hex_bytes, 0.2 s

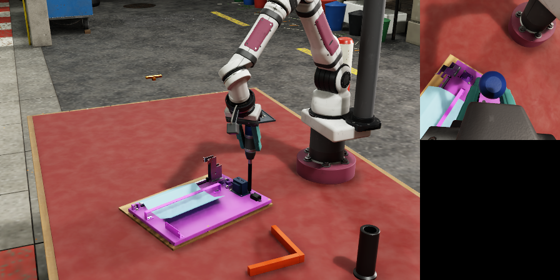R 96 536 1251, 19 88 43, 91 0 -41, 30. Camera 1456, -1 38 92, 100 2 0

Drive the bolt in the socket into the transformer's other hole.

8097F9805800800800FFF
